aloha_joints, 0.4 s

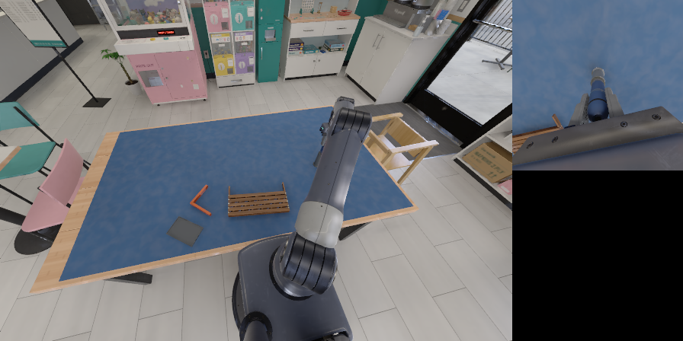R joints 35 70 35 1 74 -29, 596 -373 185, 1 0 -100, -11 -99 0, 30. Torso joints 578. Base. Camera 15 137 836, 59 -12 -80, -20 -98 0
[0.615, 1.223, 0.611, 0.015, 1.289, -0.509, 0.27, 0.578, 0.000, 0.000, 0.000]

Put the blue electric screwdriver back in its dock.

[0.611, 1.227, 0.604, 0.003, 1.299, -0.502, 0.51, 0.578, 0.000, 0.000, 0.000]
